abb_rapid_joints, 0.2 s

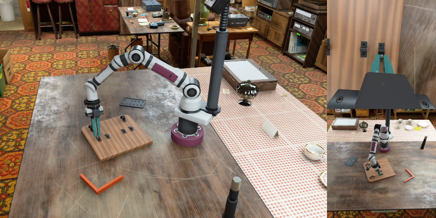R joints 61 53 81 3 63 -154, 277 -370 43, 20 21 -96, 88 -47 7, 8. Camera 1142 506 932, -74 -42 -52, -51 86 3
MoveAbsJ [61.5,53.0,80.5,3.0,63.1,-153.5], vmax, fine, tool0;
g_MoveTo 8.2;

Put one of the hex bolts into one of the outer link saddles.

MoveAbsJ [61.4,53.2,80.6,2.9,62.9,-153.3], vmax, fine, tool0;
g_MoveTo 0.3;
